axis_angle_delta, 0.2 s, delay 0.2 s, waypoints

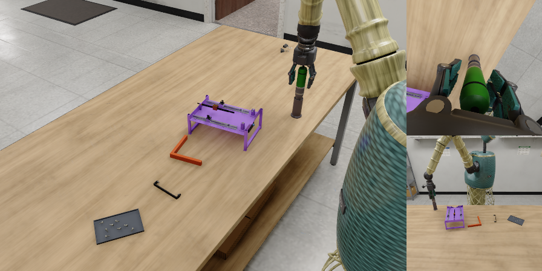R 243 -765 174, -1 -1 -100, -95 33 0, 64. Base. Camera 414 646 946, 14 -78 -61, -99 -15 -3

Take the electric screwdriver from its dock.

rotation: 0.45 0.08 -0.89 0.7; gripper: 2.4
base: 0.0 0.0 0.0
